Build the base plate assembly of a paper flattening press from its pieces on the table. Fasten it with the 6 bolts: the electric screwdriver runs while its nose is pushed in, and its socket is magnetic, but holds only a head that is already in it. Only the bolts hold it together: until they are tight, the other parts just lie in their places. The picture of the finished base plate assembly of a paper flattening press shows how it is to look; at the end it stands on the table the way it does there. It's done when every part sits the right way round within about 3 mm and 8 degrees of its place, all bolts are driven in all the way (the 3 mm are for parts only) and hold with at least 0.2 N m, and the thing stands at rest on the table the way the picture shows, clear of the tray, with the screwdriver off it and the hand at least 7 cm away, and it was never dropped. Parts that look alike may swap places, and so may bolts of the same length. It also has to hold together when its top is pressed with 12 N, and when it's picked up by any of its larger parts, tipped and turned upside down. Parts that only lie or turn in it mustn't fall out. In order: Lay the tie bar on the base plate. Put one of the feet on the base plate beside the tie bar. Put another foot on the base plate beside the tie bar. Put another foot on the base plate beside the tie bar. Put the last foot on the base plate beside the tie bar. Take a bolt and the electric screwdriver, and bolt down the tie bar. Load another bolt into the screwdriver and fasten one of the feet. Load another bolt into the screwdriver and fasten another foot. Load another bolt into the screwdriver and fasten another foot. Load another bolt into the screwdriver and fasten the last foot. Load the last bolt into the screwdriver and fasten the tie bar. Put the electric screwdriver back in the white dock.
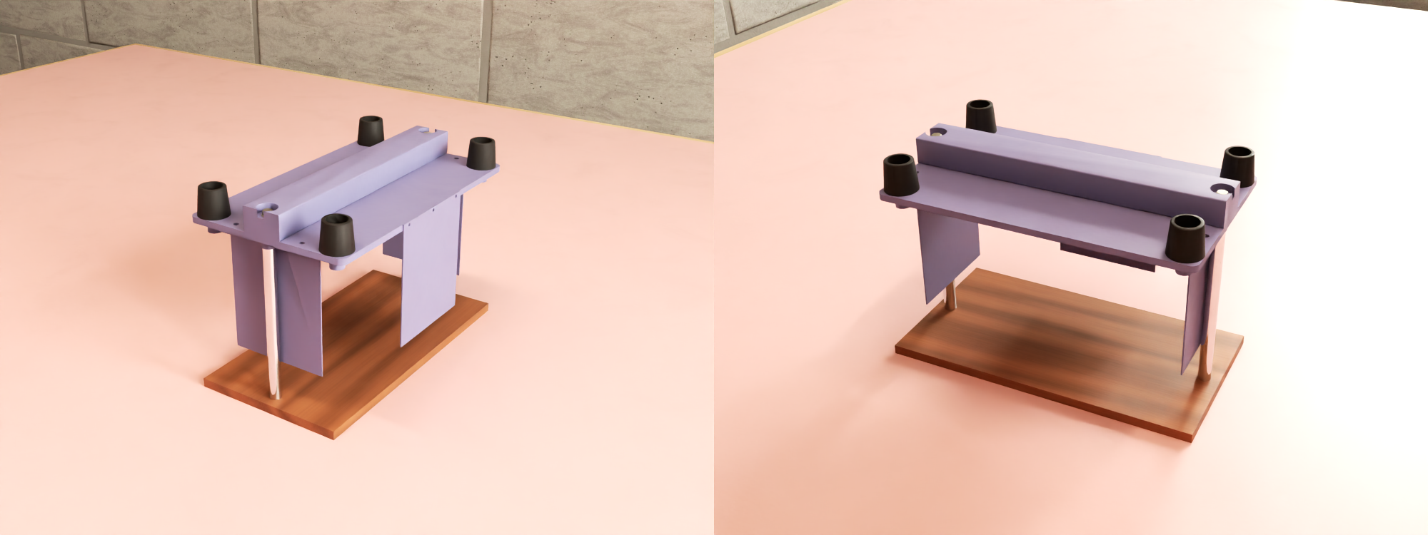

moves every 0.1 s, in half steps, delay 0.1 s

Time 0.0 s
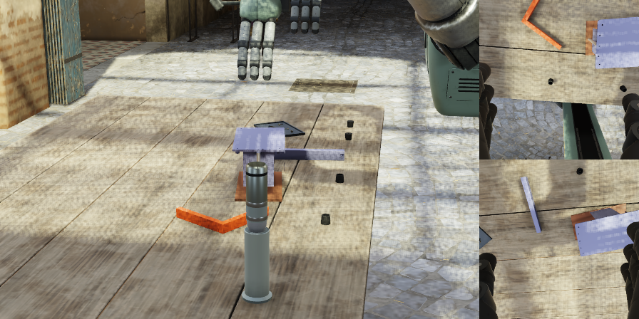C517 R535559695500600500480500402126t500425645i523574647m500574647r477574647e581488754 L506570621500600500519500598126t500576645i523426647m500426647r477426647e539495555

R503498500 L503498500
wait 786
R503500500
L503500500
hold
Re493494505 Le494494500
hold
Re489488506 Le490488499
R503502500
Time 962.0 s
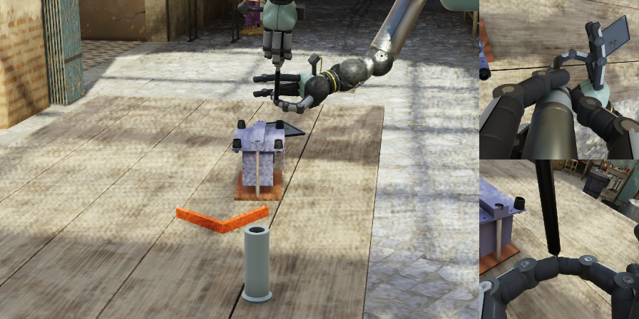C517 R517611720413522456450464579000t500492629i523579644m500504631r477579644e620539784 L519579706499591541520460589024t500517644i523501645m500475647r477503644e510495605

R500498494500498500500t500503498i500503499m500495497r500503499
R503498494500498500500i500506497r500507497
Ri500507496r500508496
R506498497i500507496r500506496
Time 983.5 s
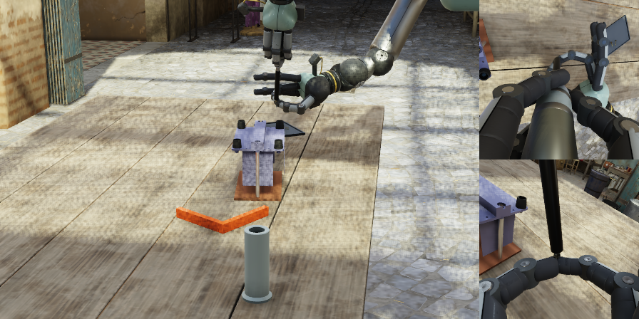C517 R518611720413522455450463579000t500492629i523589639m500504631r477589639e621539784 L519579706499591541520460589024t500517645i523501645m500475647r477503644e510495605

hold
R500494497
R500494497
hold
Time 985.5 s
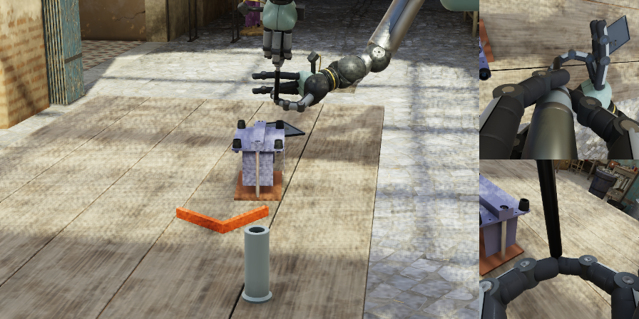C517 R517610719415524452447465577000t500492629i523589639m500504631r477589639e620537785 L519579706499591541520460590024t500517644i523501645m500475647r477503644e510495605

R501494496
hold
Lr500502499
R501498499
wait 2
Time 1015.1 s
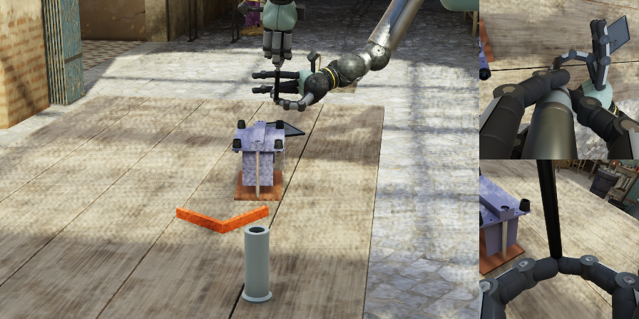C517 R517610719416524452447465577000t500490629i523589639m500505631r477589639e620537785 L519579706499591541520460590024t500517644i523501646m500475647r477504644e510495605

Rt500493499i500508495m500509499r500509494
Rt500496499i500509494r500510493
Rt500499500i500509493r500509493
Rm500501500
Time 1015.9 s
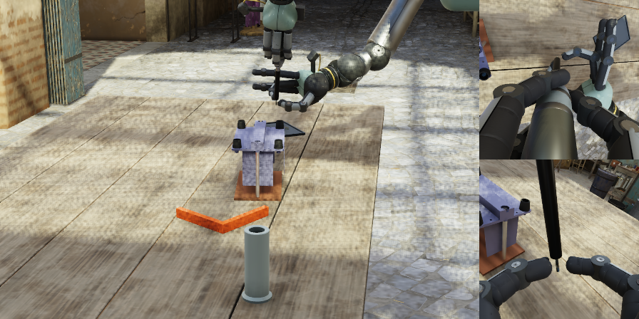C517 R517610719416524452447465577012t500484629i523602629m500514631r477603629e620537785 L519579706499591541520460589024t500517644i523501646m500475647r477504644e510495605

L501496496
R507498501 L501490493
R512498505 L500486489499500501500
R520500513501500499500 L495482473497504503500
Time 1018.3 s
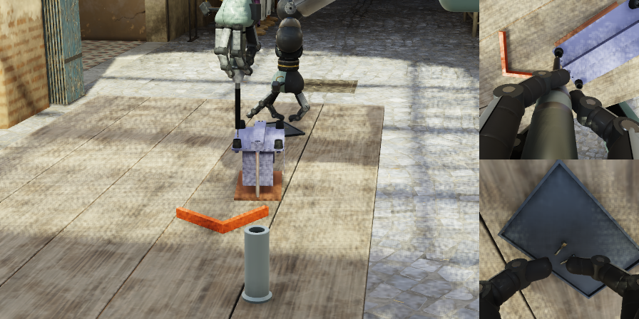C517 R528640787497600501407497536012t500484629i523603629m500514631r477603629e593529784 L495576647500600499566501575024t500517644i523501646m500475647r477504644e512478581

L503498497
R500498497
hold
hold
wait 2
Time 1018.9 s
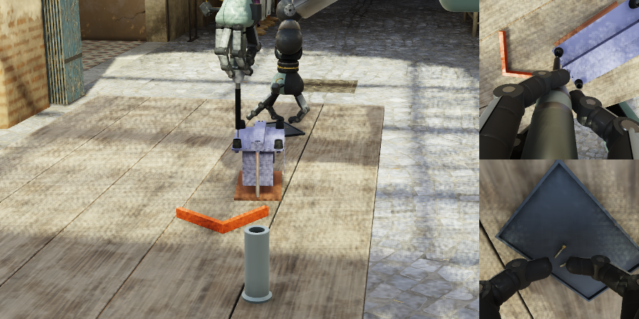C517 R528641787497600502407497536012t500484629i523603629m500514631r477603629e593529784 L495577647500600499566501575024t500517644i523501645m500475647r477504644e512478581

hold
hold
hold
hold
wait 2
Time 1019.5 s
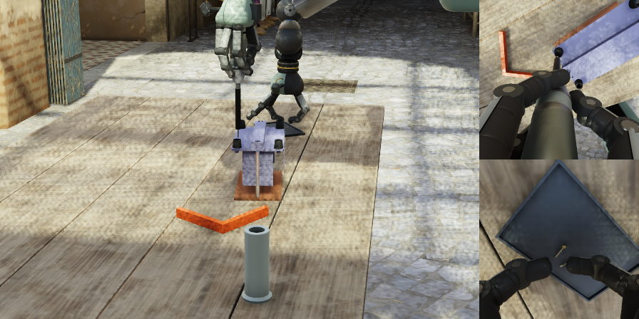C517 R528641787497600502407497536012t500484629i523603629m500514631r477603629e593529784 L495577647500600499566501575024t500517644i523501646m500475647r477504644e512478581

hold
hold
hold
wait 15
R501500499t500498500m500502500
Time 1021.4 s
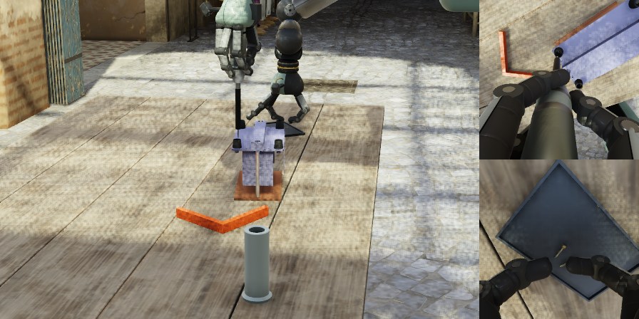C517 R528641787497600502407497536012t500484629i523603629m500514631r477603629e593529784 L495577647500600499566501575024t500517644i523501645m500475647r477504644e512478581

R501502499
R500506500
R500506500
R499506499 Lr500499500
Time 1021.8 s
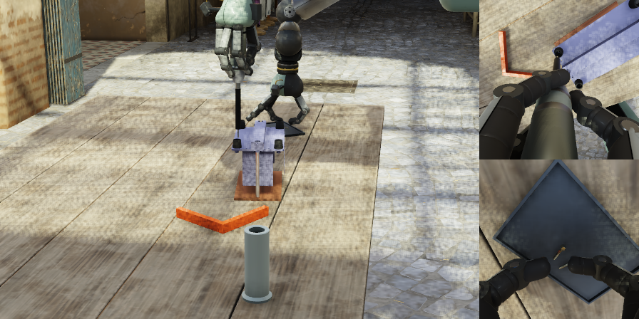C517 R528642787497600501407497536016t500483629i523603629m500516631r477603629e592530783 L495577647500600499566501575024t500517644i523501645m500475647r477504644e512478581

R499506499
R501508499
R503506500
R503504500
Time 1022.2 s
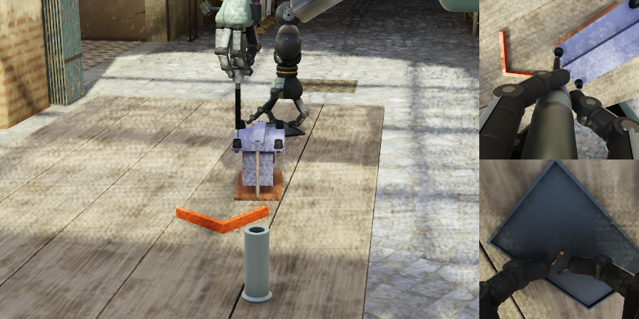C517 R527644787497600502407497536016t500482629i523603629m500516631r477603629e591531783 L495577647500600499566501575024t500517644i523501645m500475647r477504643e512478581

R501504499
R503504497
R503502497
R503500497
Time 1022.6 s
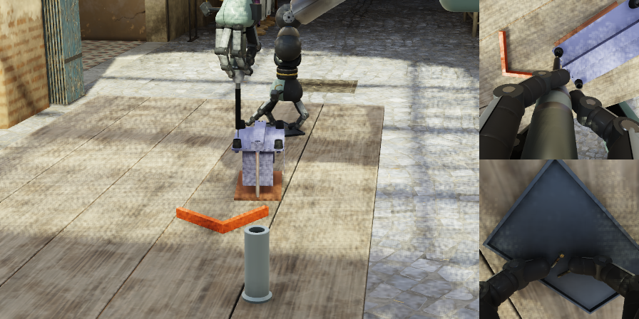C517 R528645788497600502407497536016t500482629i523603629m500516631r477603629e591531782 L495577647500600499566501575024t500517644i523501645m500475647r477504643e512478581

R501500496
hold
R501500499
hold
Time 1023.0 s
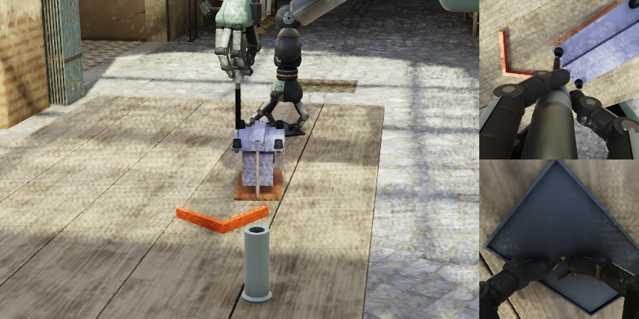C517 R527646787497600502407497536016t500483629i523603629m500516631r477603629e591532782 L496577646500600499566501575024t500517644i523501645m500475647r477504643e512478581

hold
R501496499
hold
hold
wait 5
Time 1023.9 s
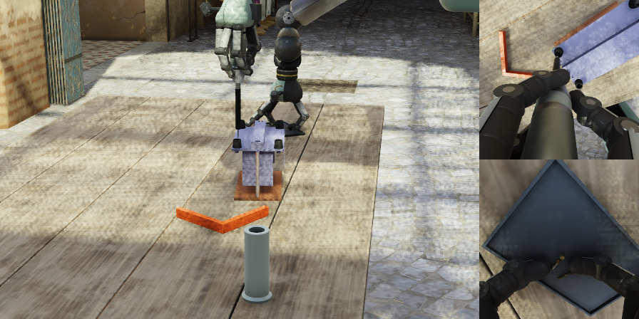C517 R527646787497600502407497536016t500483629i523603629m500516631r477603629e591532782 L495577647500600499566501575024t500517644i523501645m500475647r477504643e512478581

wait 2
Rt500504500m500497500
Rt500506500m500495500 Lr500500501
Rm500495500
Rt500504500m500495500
Rt500503500m500495500
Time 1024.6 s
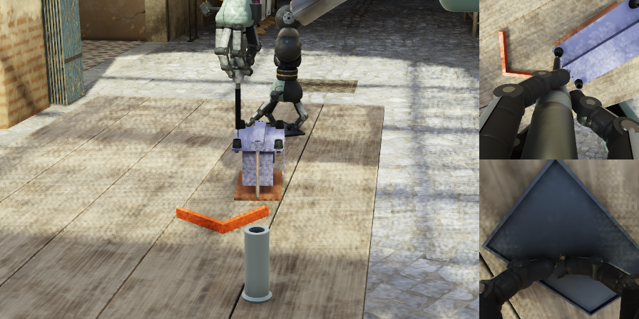C517 R527646787497600502407497536006t500487629i523603629m500511631r477603629e591532782 L495577647500600499566501575024t500517644i523501645m500475647r477504644e512478581

Rt500503500m500495500
Rt500504500m500495500
Rt500504500
Rt500500499m500499499
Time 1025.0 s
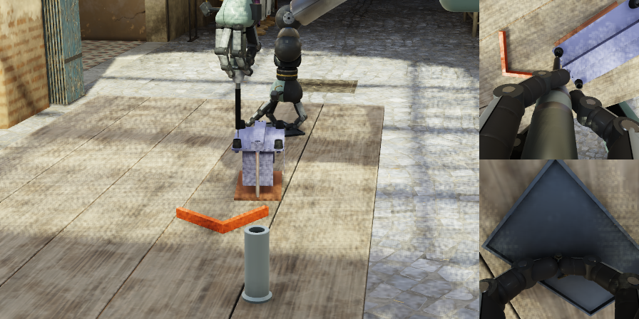C517 R527646787497600502407497536000t500491630i523603629m500506631r477603629e591532782 L495577647500600499566501575024t500517644i523501645m500475647r477504644e512478581

Rt500501498i500498501m500496498r500499501
Rt500503497i500496504m500494496r500497503
Ri500494505r500494505
Ri500494505m500494496r500493506
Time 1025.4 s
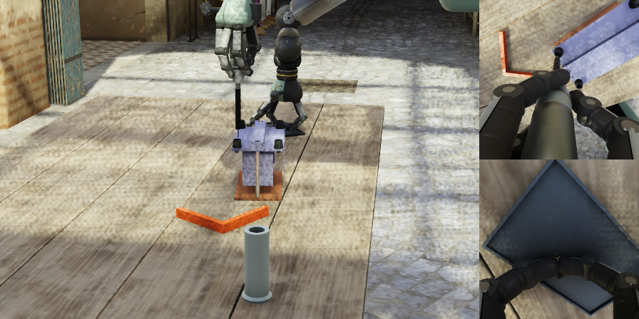C517 R527646787497600502407497536000t500491629i523600631m500505630r477601631e591532782 L495577647500600499566501575024t500517644i523501645m500475647r477504644e512478581

Rt500504498i500494505m500493496r500494505
Ri500494505r500494505
Ri500493505r500492506 Lr500501500
Ri500495503r500492506 Lr500501499
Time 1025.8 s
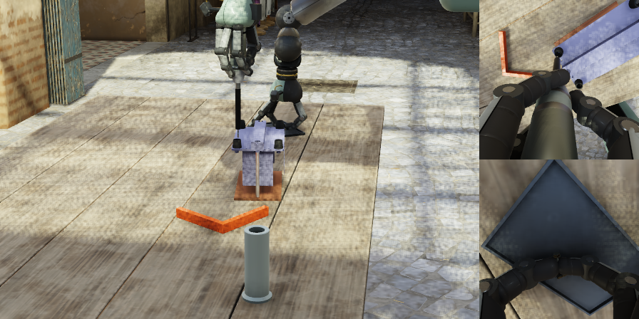C517 R527646787497600502407496536000t500491629i523593637m500505630r477598634e591532782 L495577647500600499566501575024t500517644i523501645m500475647r477504644e512478581

Ri500497502r500492506
Ri500496502m500492495
Ri500495503
Rr500493505
Ri500495503
hold
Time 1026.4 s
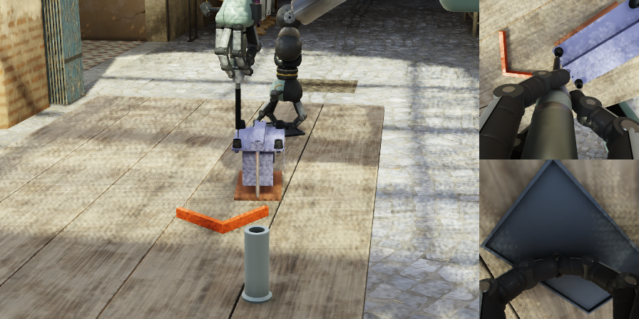C517 R527645788496600502407495536000t500491629i523586642m500505630r477595636e591531783 L496577646500600499566501575024t500517644i523501645m500475647r477504644e512478581

R506502497i500496502
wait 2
Ri500496502
Ri500495502
hold
Ri500495503
Ri500493503
hold
Ri500495503
Ri500494503
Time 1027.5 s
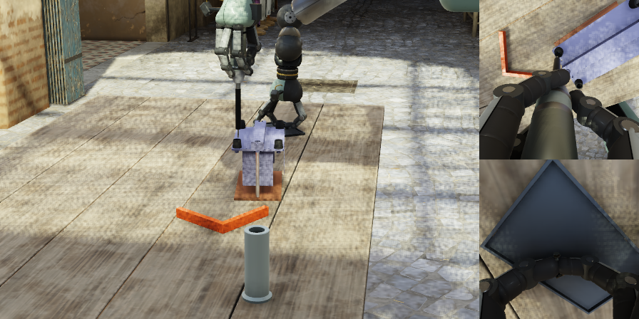C517 R527645787495600502407495536000t500491629i523584642m500505630r477594636e592531783 L496577646500600499566501575024t500517644i523501645m500475647r477504644e512478581

hold
Ri500495502
Ri500495502
hold
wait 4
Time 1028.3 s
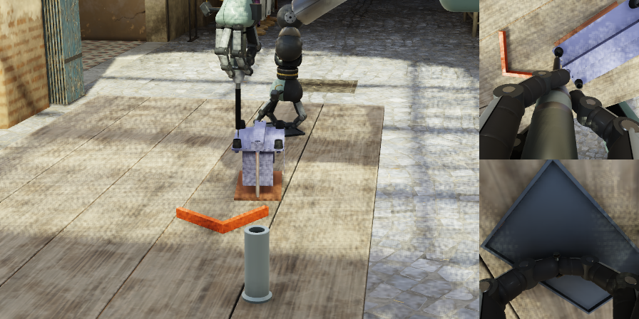C517 R527645787495600502407495536000t500491629i523583642m500505630r477594637e592531783 L496577646500600499566501575024t500517644i523501645m500475647r477504644e512478581

hold
Lr500499500
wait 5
Rt500503499i500497502m500495497r500497502
Rt500501499i500499500m500499499r500499501
Rt500499500i500499500m500501500r500499500
Ri500499500r500499501
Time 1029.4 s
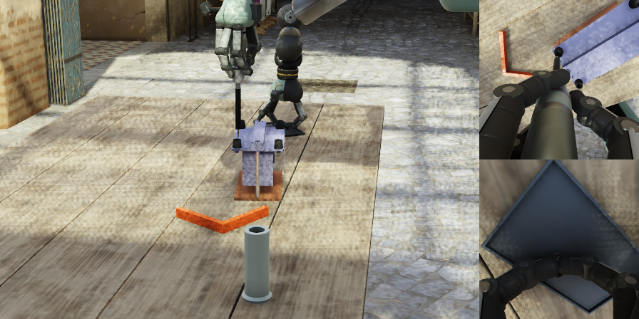C517 R527645787496600502407495536000t500491629i523584641m500505630r477595635e592531783 L496577647500600499566501575024t500517644i523501645m500475647r477504644e512478581

Rt500498500m500501500
Rt500498500m500502500r500499501
Rt500496500m500504500r500497502
Rt500496500i500505497m500506500r500501499
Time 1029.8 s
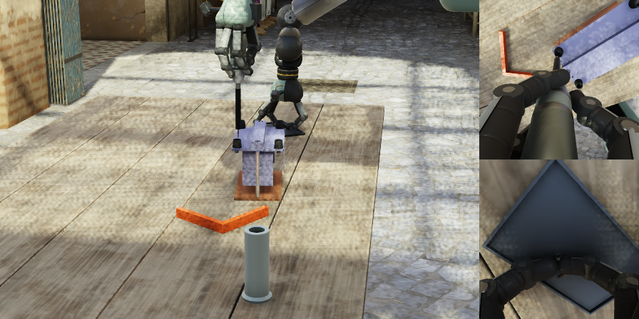C517 R527645787496600502407495536001t500489629i523585641m500507630r477596635e592531783 L496577646500600499566501575024t500517644i523501645m500475647r477504644e512478581

Ri500508496r500504496
Ri500514491r500505495
Ri500512491m500502500r500505496
Ri500509493r500505496
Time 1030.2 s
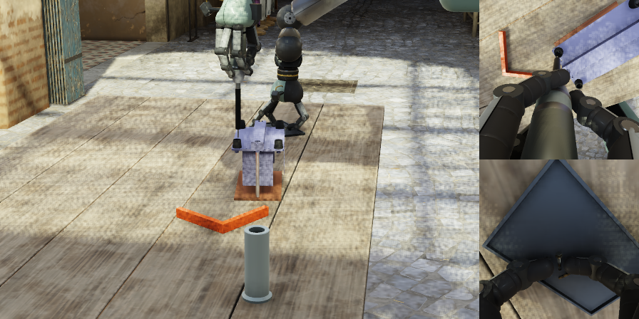C517 R528646787497600502407496536009t500486629i523597633m500512631r477601630e591532782 L495577647500600499566501575024t500517644i523501645m500475647r477504644e512478581

Rr500502498
Rr500499500
Rr500499501
R503498500
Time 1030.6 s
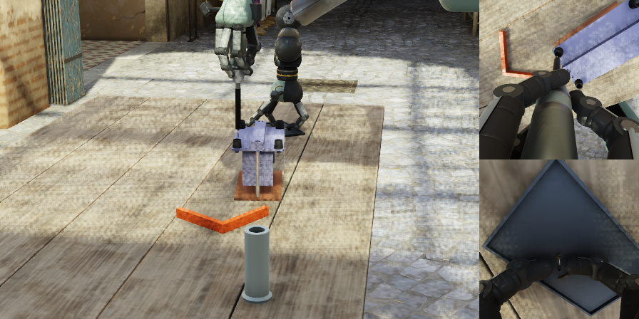C517 R528646787497600502407497536010t500486629i523603629m500513631r477602629e591532782 L496577647500600499566501575024t500517644i523501645m500475647r477504644e512478581

R501498501
R503498503
hold
hold
